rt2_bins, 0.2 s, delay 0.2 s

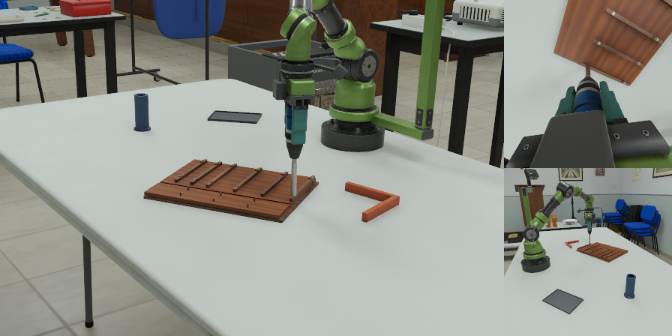R 414 263 157, 0 1 -100, -38 -92 -1, 38. Camera 1341 1396 598, -55 -76 -33, -81 58 2

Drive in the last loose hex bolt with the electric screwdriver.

0 128 129 130 128 128 128 254
